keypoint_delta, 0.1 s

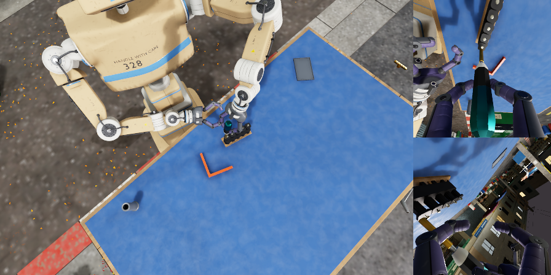R 28 956 387, 98 18 12, 5 -74 67, 40, tips 0 -29 130, 0 28 131. L 45 889 296, -25 93 -26, 75 2 -66, 23, tips 0 20 146, 0 -20 146. Base. Camera 1136, -5 96 28, 100 5 0

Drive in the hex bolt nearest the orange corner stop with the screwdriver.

R500500500500497503500503497i500500500 L501499500489499511511499491t500475488i500537480
